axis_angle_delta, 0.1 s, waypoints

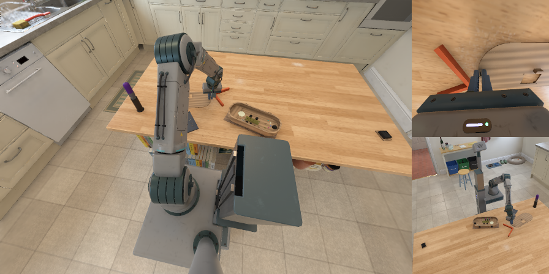R 27 -620 31, 10 -22 -97, 95 30 3, 6. Base. Head -80 58. Camera -65 82 666, 9 -52 -85, -99 -17 0

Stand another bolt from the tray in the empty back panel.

position: 0.0 0.0 -0.8; rotation: 0.17 -0.98 0.04 0.7; gripper: 0.0
base: 0.0 0.0 0.0
head: 0.1 0.0
